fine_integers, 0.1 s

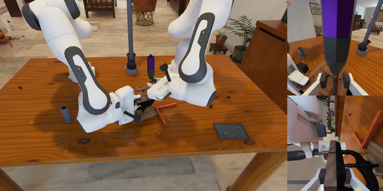R 497 27 133, -52 86 -1, 0 -1 -100, 34. L 450 101 207, -65 -75 -15, -75 66 0, 30. Camera 1118 3 669, -78 6 -63, 7 100 1
49749,2669,13274,-15357,-4273,4243,3362,45003,10054,20730,7253,-16018,6330,3049

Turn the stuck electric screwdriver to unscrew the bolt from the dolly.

49652,2845,13294,-15338,-4252,4243,0,45062,9863,20832,5381,-16520,4461,3049
